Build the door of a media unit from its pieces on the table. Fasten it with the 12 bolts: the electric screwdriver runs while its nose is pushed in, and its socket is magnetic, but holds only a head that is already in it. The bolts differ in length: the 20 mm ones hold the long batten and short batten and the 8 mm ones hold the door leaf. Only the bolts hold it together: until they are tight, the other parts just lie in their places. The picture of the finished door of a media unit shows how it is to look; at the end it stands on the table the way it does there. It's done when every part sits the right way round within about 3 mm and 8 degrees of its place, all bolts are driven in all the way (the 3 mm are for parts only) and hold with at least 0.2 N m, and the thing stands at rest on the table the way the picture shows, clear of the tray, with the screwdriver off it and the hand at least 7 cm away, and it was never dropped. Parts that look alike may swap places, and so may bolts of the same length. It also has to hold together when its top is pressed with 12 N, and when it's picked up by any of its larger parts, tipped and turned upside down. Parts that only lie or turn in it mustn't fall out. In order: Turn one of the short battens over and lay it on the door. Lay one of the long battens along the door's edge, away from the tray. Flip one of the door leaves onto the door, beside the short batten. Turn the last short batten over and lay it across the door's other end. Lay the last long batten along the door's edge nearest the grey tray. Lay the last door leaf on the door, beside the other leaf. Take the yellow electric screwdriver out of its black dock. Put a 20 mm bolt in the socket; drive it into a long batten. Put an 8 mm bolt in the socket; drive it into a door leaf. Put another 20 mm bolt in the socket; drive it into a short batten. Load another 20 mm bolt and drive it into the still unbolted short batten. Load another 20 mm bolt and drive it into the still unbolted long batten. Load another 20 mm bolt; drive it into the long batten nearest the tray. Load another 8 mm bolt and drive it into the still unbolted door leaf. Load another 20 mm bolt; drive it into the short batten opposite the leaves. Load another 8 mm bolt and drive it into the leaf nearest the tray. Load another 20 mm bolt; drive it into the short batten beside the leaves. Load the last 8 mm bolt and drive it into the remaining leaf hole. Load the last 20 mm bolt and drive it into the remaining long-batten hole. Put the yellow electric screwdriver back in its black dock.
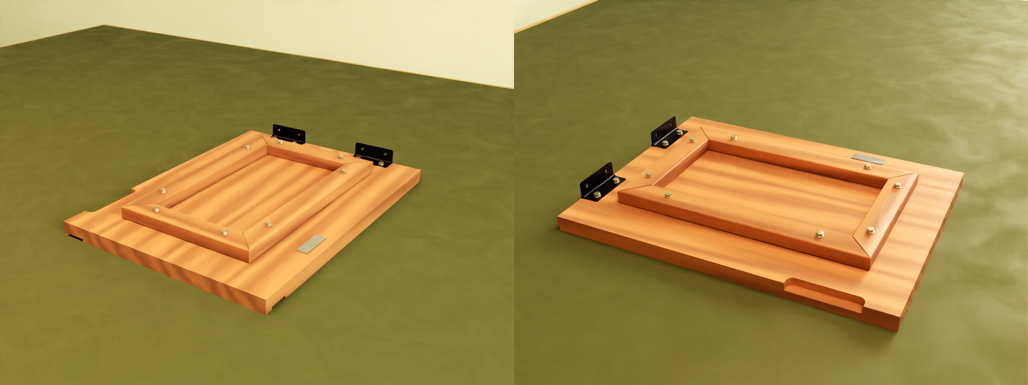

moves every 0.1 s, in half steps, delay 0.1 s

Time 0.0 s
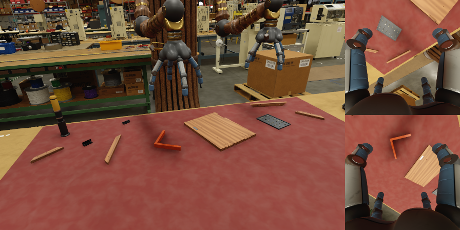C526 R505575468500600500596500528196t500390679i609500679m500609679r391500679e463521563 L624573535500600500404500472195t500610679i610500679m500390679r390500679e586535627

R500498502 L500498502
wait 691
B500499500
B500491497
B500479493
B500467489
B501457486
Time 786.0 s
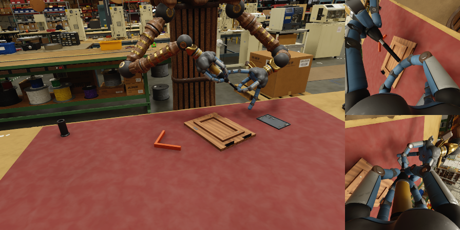C526 R569591537573568495542449425025t500478678i524497678m503522678r480503678e429583578 L592612535417555486491511599000t500507662i629501670m500492662r370500670e693582640

L496500502
L497500504i501500500
L497500504
L496498502r499500500
L496496502i500500499
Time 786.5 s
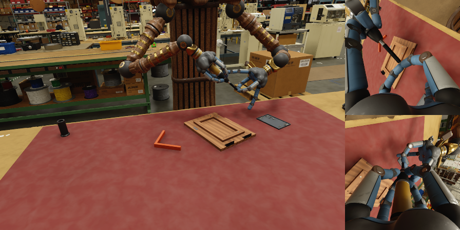C526 R569591537573568495543449425025t500478678i524497678m503521678r480503678e429583578 L592612536417555486491511599000t500507662i632500669m500492662r370500669e692582641

L496494502i501500499
L496496500502504500500i500500499m501502499
L496496500506508499500
L498496500508512499500
L498496500510514501500
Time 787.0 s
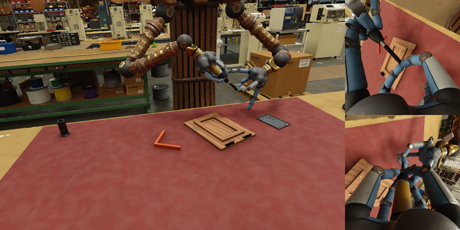C526 R569591537573568495543449425025t500478678i524497678m503521678r480503678e429583578 L591612536417555489494509599000t500507662i631500668m500492662r369500669e693581638

L498498502502504500500
L497500504492488501500
Rr537498473 L497498506484476502500
L497498508480472502500e485528578
L498498504488482501500
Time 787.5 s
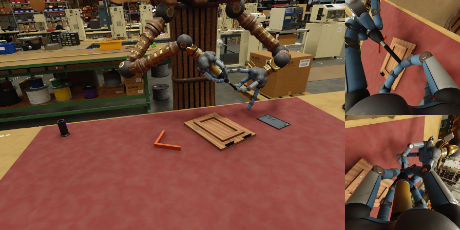C526 R569591537573568495543449425025t500478678i524497678m503521678r480503678e429583578 L591612535417554486490511599000t500508662i631500668m500492662r369500669e692582641

L498498502500498500500
L498500498506510499500
R500500500500500498500 L498498498508514499500
L498496500506510499500
L496496502504506500500
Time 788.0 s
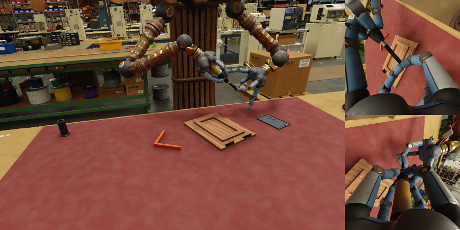C526 R569591537573568495543449425024t500478678i524497678m503521678r480503678e429583578 L591612535418554483488513599000t500508662i631500668m500492662r369500669e692582642

hold
R500498502
hold
hold
hold
Li501500500m501501499r499500499
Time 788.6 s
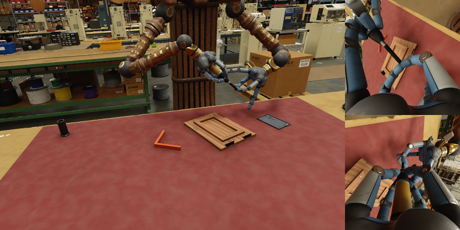C526 R569591537573568495542449425024t500478678i524497678m503521678r480503678e429583579 L591611535417555486491511599000t500508662i631500668m500492662r369500669e693581640

L498500502i502500499
Lr498500498
Rt501526484 L502502504i502500499m501501500r497500498
Rt501526484 L508506503t500499500
Rt501526484r537497473 L514512500i502500499
Rt501526484 L520518500r499500499
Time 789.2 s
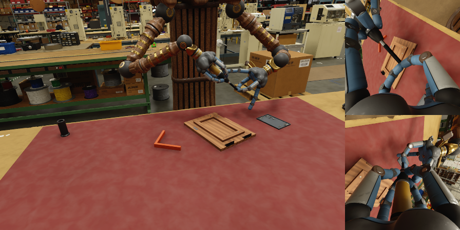C526 R569591537573568495542449425025t500478678i524497678m503521678r480503678e429583579 L592612536417554486491511599000t500507662i634500667m501492662r366500667e693582640

Rt501526484 L522520499i501500499
Rt501526484 L520516500r499500499
Rt501526484 L514512500m499502499
Rt501526484 L506506501
Rt501526484 L500502502
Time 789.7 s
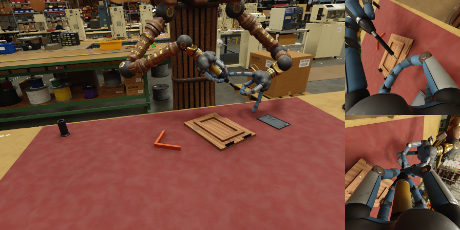C526 R569591537574567495542448425025t500478678i524497678m503521678r480503678e429583579 L597617535417554486491511599000t500507662i636500666m501492662r365500666e692583642

Rt501526484 Lr499500500
Rt501526484 Li501500500
Rt501526484
Rt501526484 Lr499500499
Rt501526484 Li502500498r498500498
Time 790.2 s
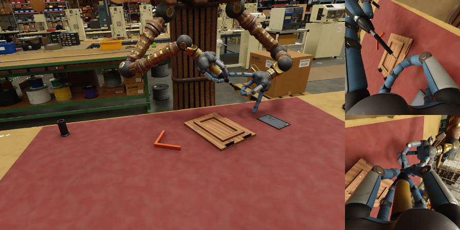C526 R569591537574567495542448425025t500478678i524497678m503521678r480503678e429583579 L597618535417554486491511599000t500507662i638500665m500493662r363500665e692583643

Rt501526484 Li503500497
Rt501526484 Lr501500500
Rt501526484 Li498500501
Rt501526484 Li497500502
Rt501526484
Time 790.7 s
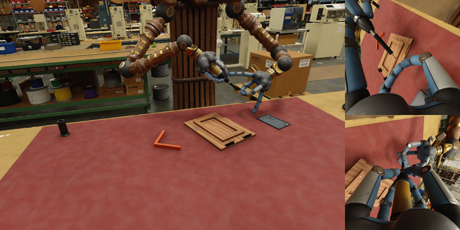C526 R569591537574567495542448425025t500478678i524497678m503521678r480503678e429583579 L597618535417554486491511599000t500507662i638500664m500493662r364500665e692583642

Rt501526484
Rt501526484
Rt501526484
Rt501526484
Rt501526484
Rt501526484
Rt501526484
Rt501526484
Rt501526484
Rt501526484
Rt501526484
Rt501526484
Rt501526484
Rt501526484
Rt501526484
Rt501526484
Rt501526484
Rt501526484
Rt501526484
Rt501526484
Rt501526484
Rt501526484
Rt501526484
Rt501526484
Rt501526484
Rt501526484
Rt501526484
Rt501526484
Rt501526484
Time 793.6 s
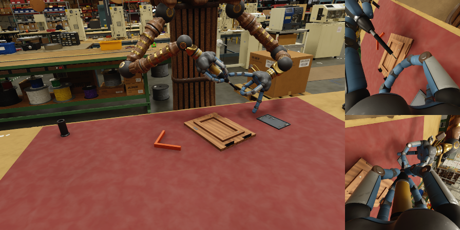C526 R569591537574567495542448425025t500478678i524497678m503521678r480503678e429583579 L597618535417554486491511599000t500507662i637500665m500493662r364500665e692583642

Rt501526484
Rt501526484
Rt501526485
Rt501526485
Rt501526484
Rt501526484
Rt501526484
Rt501526484
Rt501526484
Rt501526484
Rt501526484
Rt501526484
Rt501526484
Rt501526484
Rt501526484
Rt501526484i463502475
Rt501526484
Rt501526484
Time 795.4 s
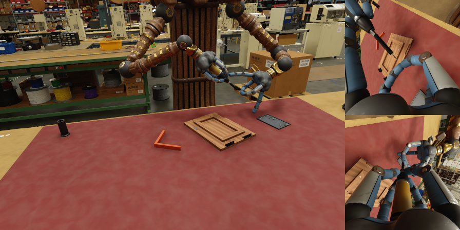C526 R569591537574567495542448425025t500478679i524497678m503521678r480503678e429583579 L597618535417554486491511599000t500507662i637500665m500493662r364500665e692583642

Rt501526484m498462472
Rt501526484
Rt501526484
Rt501526484
Rt501526484
Rt501526484
Rt501526484
Rt501526484
Rt501526484
Rt501526484
Rt501526484
Rt501526484m499462472
Rt501526484
Rt501526484
Rt501526484
Rt501526484
Rt501526484
Rt501526484
Rt501526484
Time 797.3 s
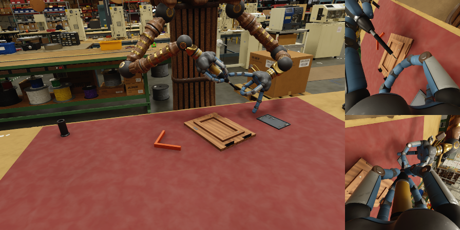C526 R569591537574567495542448425025t500478679i524497678m503521678r480503678e429583579 L597618535417554486491511599000t500507662i637500665m500493662r364500665e692583642

Rt501526484
Rt501526484
Rt501526484
Rt501526484
Rt501526484
Rt501526484
Rt501526484
Rt501526484
Rt501526484
Rt501526484
Rt501526484
Rt501526484
Rt501526484
Rt501526484
Rt501526484
Rt501526484
Rt501526484
Rt501526484
Rt501526484
Rt501526484r537496473
Rt501526484
Rt501526484
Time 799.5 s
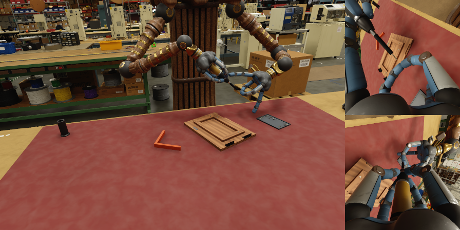C526 R569591537574567495542448425025t500477679i524497678m503521678r480502678e429583579 L597618535417554486491511599000t500507662i637500665m500493662r364500665e692583642

Rt501526484
Rt501526484
Rt501526484
Rt501526484
Rt501526484
Rt501526484
Rt501526484
Rt501526484
R494496503t501526484 L502498502i501500500r499500500
R484496504t501526484 L506496501t500502500i504500497m500498500r496500497
R472498503t501526484 L514494500t500505500i507500494m500495500r492500494
R456498503t501526484r537497473 L524494501498500498500t500507501i508500493m500493501r492500493
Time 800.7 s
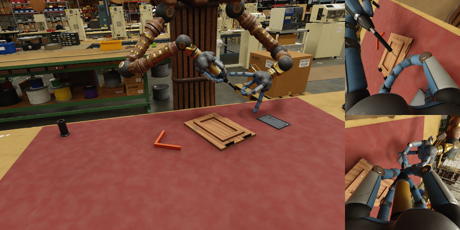C526 R567591537574567495542448425025t500477679i524497678m503521678r480502678e428583580 L599617535417554486491511599000t500508662i639500663m500492662r361500663e692582643

R443498499498500504500t501526484 L532494500494504497500i506500495r494500495
R437500492499498510500t501526484e460466505 L534494498487512493500
R439506477498494520500t501526484 L532500494476520487500t500501500
R445510458498492532500t501526484 L527506491465528480500e518476480
R451514443497490543500t501526484 L523508491459536477500
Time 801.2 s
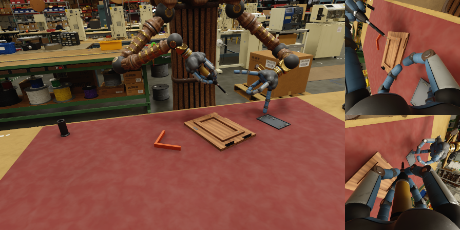C526 R552592533566575496549452427025t500477679i524497678m503521678r480503678e419577583 L607617534420559487503525597009t500514663i646500657m500486663r354500657e695580643

R457514427496488551500t501526484m498462473 L521510493456540473500
R462514420497486557500t501526484 L521512491454544473500
R466516421499484559500t501526484e557382370 L519510492454548473500e516470468
R469518429499486555500t501526484 L519510492456548473500
R474522439498488547500t501526484 L519512492458550473500
